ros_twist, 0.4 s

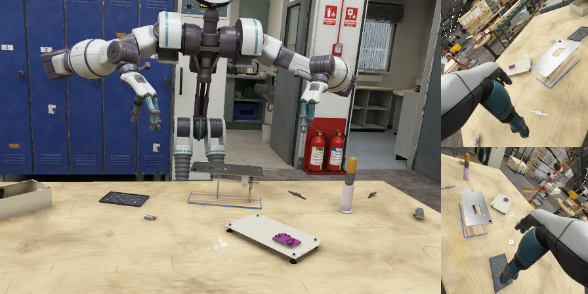R 601 -298 274, 0 0 -100, 86 50 0, 119, tips 21 -14 152, 30 130 154, 6 130 154. L 599 299 274, 0 0 -100, -87 50 0, 84, tips 21 14 152, 21 -127 154, 8 -55 94. Base. Camera 1966 -312 532, -95 20 -24, 19 98 6

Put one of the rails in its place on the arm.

right_twist: {linear: {x: 0.000, y: 0.000, z: 0.000}, angular: {x: 0.00, y: 0.00, z: 0.00}}
right_gripper: {position: 0.119}
right_thumb: {thumb_x: 0.000, thumb_y: 0.000, thumb_z: 0.000}
right_index: {index_x: 0.000, index_y: 0.000, index_z: 0.000}
right_middle: {middle_x: 0.000, middle_y: 0.000, middle_z: 0.000}
left_twist: {linear: {x: 0.003, y: 0.000, z: -0.020}, angular: {x: 0.00, y: 0.00, z: -0.04}}
left_gripper: {position: 0.077}
left_thumb: {thumb_x: 0.000, thumb_y: -0.014, thumb_z: 0.005}
left_index: {index_x: 0.001, index_y: 0.025, index_z: 0.005}
left_middle: {middle_x: 0.000, middle_y: 0.000, middle_z: 0.000}
cmd_vel: {linear: {x: 0.000, y: 0.000}, angular: {z: 0.000}}
